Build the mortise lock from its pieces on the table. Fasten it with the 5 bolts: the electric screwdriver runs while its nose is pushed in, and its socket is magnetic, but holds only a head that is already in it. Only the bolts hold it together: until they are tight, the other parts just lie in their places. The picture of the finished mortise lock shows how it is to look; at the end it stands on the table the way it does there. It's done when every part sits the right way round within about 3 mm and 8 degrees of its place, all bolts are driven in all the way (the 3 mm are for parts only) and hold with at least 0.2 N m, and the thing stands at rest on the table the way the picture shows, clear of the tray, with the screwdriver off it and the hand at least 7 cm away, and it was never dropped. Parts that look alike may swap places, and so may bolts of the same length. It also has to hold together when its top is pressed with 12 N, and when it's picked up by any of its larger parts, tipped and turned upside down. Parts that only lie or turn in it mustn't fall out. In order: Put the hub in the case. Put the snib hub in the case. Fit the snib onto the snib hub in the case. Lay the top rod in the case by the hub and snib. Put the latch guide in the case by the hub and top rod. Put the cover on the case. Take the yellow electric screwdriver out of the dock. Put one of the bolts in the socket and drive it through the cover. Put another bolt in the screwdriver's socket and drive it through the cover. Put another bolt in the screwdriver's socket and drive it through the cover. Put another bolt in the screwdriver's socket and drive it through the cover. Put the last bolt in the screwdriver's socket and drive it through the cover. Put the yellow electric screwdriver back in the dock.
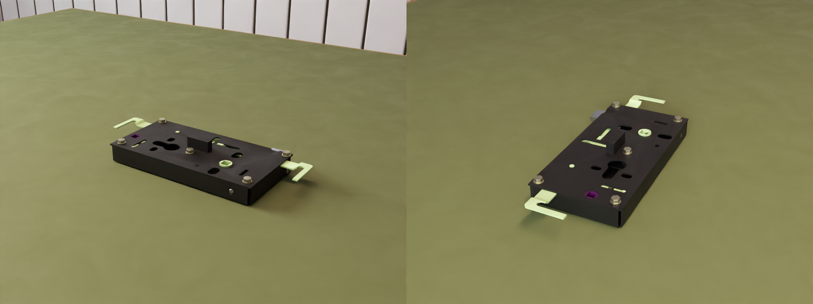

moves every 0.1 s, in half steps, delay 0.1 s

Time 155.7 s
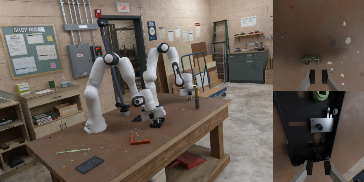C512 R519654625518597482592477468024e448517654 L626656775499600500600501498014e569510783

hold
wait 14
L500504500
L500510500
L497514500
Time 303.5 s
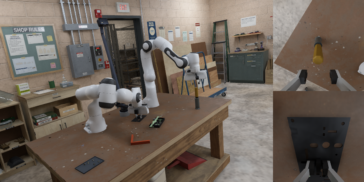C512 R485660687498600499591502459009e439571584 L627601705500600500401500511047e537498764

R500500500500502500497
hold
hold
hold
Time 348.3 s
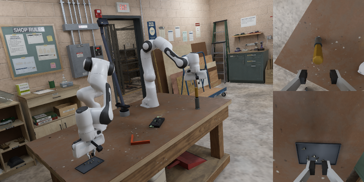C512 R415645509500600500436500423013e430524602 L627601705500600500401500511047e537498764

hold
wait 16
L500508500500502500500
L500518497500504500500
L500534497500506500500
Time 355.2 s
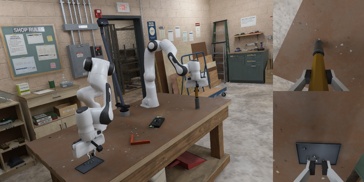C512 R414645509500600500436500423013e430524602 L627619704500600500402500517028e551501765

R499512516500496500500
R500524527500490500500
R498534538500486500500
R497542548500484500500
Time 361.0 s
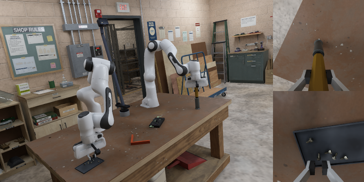C512 R410658527500600500422500438013e430523603 L627619704500600500402500517028e551501765

R497508502
hold
R500504500501500502500
R500504500
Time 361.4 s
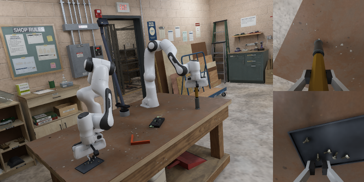C512 R409659527500600500419500442013e431524602 L627619704500600500402500517028e551501765

R501506502
R500504500
hold
R500502500
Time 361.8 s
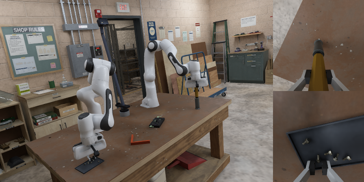C512 R409660527499600500419500442013e431525602 L627619704500600500402500517028e551501765

R500502500
hold
hold
hold
R500500500500500500497
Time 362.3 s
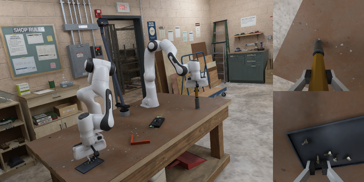C512 R409660527499600500419500442013e431525602 L627619704500600500402500517028e551501765

R500500500500500500508
R500500500500500500497
hold
R500500500500500500497
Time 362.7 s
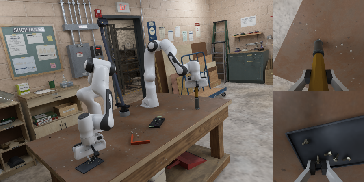C512 R409660527499600500419500442009e431525602 L627619704500600500402500517028e551501765

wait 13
R500498500
R501498502
R505498504
R507498507
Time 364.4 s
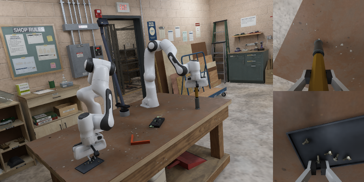C512 R409660528499600500419500442009e431525602 L627619704500600500402500517028e551501765

R510498510
R509500509
R506502505
R501502502500500500504
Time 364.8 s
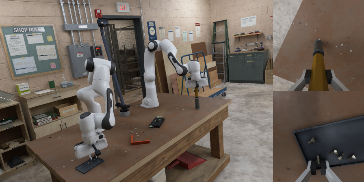C512 R411660529499600500419500442009e432524603 L627619704500600500402500517028e551501765

hold
R500500500
hold
hold
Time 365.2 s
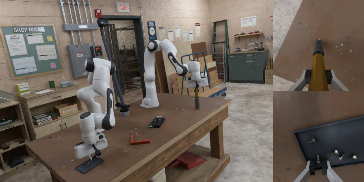C512 R411660529499600500419500442013e432524603 L627619704500600500402500517028e551501765

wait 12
R502498499
R502496499
R505494494
R508492490
R510492486
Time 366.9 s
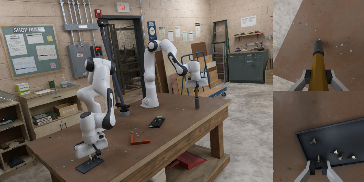C512 R412659528499600500419500442013e432524604 L627619704500600500402500517028e551501765

R510492483
R511494485
R508496487
R504500492
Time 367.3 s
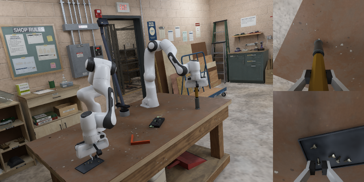C512 R414657525499600500419500442013e433524604 L627619704500600500402500517028e551501765

hold
hold
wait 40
R501502502500496500500
R501504502500492500500e504504499
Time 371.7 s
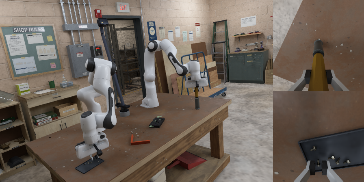C512 R414657524499600500419500441013e433525603 L627619704500600500402500517028e551501765

R500506500500490500500
R500508500500490500497
R500508500500492500508
R500506500
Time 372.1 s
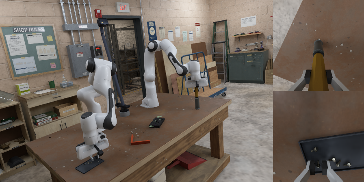C512 R415659525499600500423500436013e433526603 L627619704500600500402500517028e551501765

R500504500499500498497
hold
R498500501500500500503
hold
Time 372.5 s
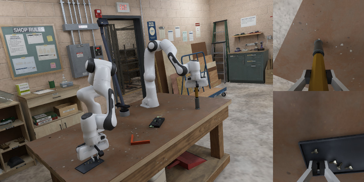C512 R415660525500600500424500435005e433526602 L627619704500600500402500517028e551501765

R498500504
R496500505
R498500504
R498500501
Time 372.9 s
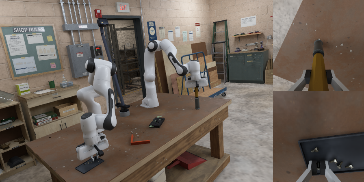C512 R414660525500600500424500435007e433525602 L627619704500600500402500517028e551501765

R498502501
R498502501
hold
hold
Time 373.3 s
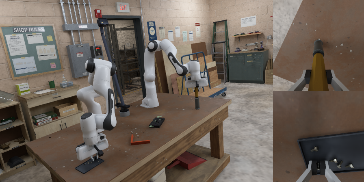C512 R414660526500600500424500435007e432526602 L627619704500600500402500517028e551501765

hold
R500502500
hold
hold
R502500499
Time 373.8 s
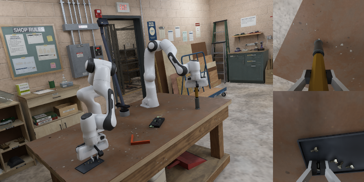C512 R414660526500600500424500435007e433526602 L627619704500600500402500517028e551501765

hold
hold
R500502500
hold
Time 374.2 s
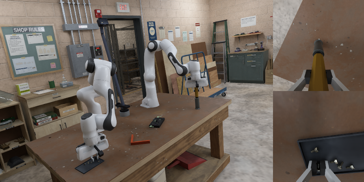C512 R414660526500600500424500435007e433526602 L627619704500600500402500517028e551501765

hold
hold
hold
hold
R500502500
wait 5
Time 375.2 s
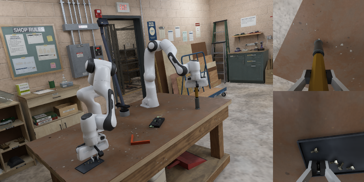C512 R414661526500600500424500435007e433526602 L627619704500600500402500517028e551501765

R500504500
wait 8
R500506500
hold
R500500500
hold
hold
hold
hold
hold
hold
hold
R498498501
hold
hold
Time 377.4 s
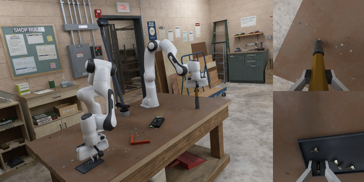C512 R414660526500600500424500435007e433526602 L627619704500600500402500517028e551501765

hold
hold
R502500499500500500497
hold
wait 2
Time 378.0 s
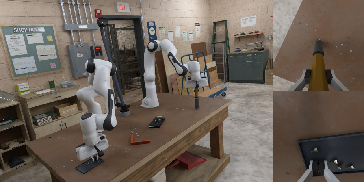C512 R414660526500600500424500435003e433526602 L627619704500600500402500517028e551501765

hold
hold
R500500500500500500508
hold
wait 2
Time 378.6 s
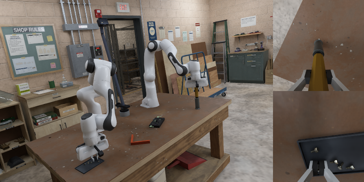C512 R414660526500600500424500435003e433526602 L627619704500600500402500517028e551501765

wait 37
L500496500
L500490500
L500476500
L500460500
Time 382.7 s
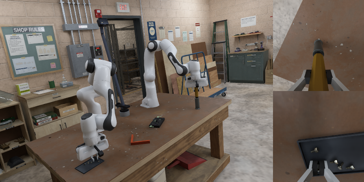C512 R414660526500600500424500435003e433526602 L627618704499600500402499517028e549501765

L500444500
L502434499
L502428499
L500426500
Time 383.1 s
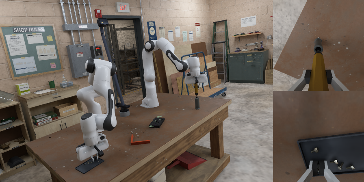C512 R414660526500600500424500435003e433526602 L627606704500600500402499518028e540499764

L500424500
L499426498
L495430489
L488436479
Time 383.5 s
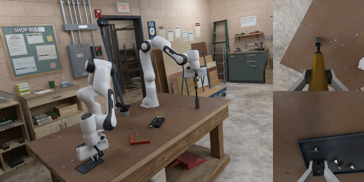C512 R414660526500600500424500435003e433526602 L626590704500600500402500518028e531497764

L478448462
L467458443
L457468428
L449474416
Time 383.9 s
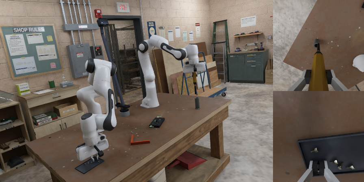C512 R414660526500600500424500435003e433526602 L622581696499600500402499517028e528497763

L445482411
L442484411
L440484415
L437484417
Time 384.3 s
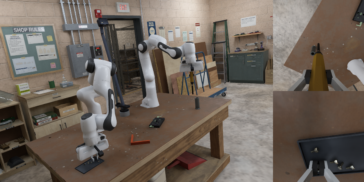C512 R414660526500600500424500435003e433526602 L610576678500600501401500517028e529498761

L434486419
R500496500 L433488422
R500490500 L429490423
R500482500 L424492426
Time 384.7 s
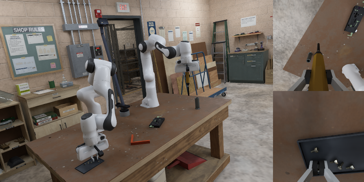C512 R414660526500600500424500435003e432525602 L595573659500600501401500517028e533499758

R505476507503502498500 L421492429
R512468514507506495500 L419494430
R526462526513512494500 L417498431e536512482
R542462539519518492500 L416500437
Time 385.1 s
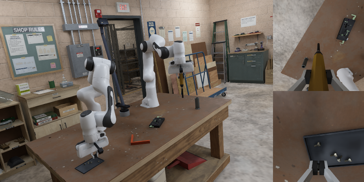C512 R416654528502600503422504438003e431520607 L577572643500600501401500517028e539501754

R556464551526524489500 L416500439
R564466563533530484500 L411502440
R574466570538532485500 L410504446
R576468574540534487500 L408506450
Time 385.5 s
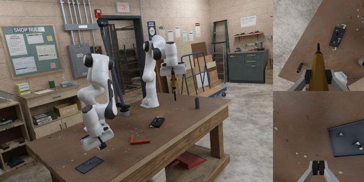C512 R428647539514597521412522457003e427514614 L559573631500600501401500517028e545504747

R577472575541532488500e494486519 L408506452
R576474574544530489500 L406508453
R579476574546530492500 L404510457
R578478572547530494500 L402514461e502524457
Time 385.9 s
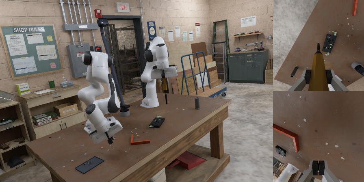C512 R442641553527588540408536484003e426511617 L542574622500600501402500517028e547508740

R580482576550528494500 L401514464
R579484574551526496500 L400514465
R579486574552524498500 L399514468
R580488576553522499500 L403516473
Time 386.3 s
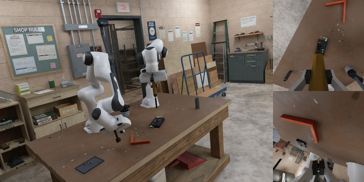C512 R459637569540569561409538517003e427512617 L521577614500600501402500517028e545513730

R581494577554520501500e534526489 L412520479
R581498577556518503500 L427524483497500500500
R580500576554516504500 L448526485
R578500572552514505500 L466524490
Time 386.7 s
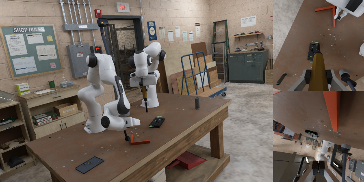C512 R476635585549543576413524543003e433517615 L502582609500600501401500517028e540519722

R570500568547510504500 L484518494
R560498561538506502500 L492512499
R546496548526504502500
R534494537516504501500
